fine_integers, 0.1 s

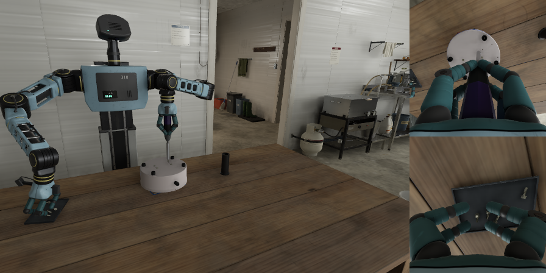R 511 -340 776, -8 -18 -98, -92 40 0, 23, tips 19 -19 109, 19 20 110, -19 20 109, -19 -19 110. L 424 164 1006, 1 -2 -100, 33 94 -2, 0, tips 20 8 128, 19 -8 129, -19 -7 129, -19 8 129. Base. Camera 1443 -146 1320, -86 42 -30, 43 90 2
51149,-34046,77587,16247,-24898,1620,2323,1858,-1940,10896,1857,2003,10966,-1857,1951,10934,-1857,-1946,10954,42394,16350,100579,5254,30859,-364,0,1977,751,12839,1857,-790,12923,-1857,-652,12860,-1857,827,12912,0,0,0

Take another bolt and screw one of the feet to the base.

51153,-34060,77581,16248,-24898,1620,2286,1858,-1945,10890,1857,2010,10956,-1857,2020,10925,-1857,-1885,10937,42409,16356,100183,5253,30859,-357,0,1814,-322,12331,1857,1407,11643,-1857,1319,11697,-1857,-1311,11688,-8,-4,0
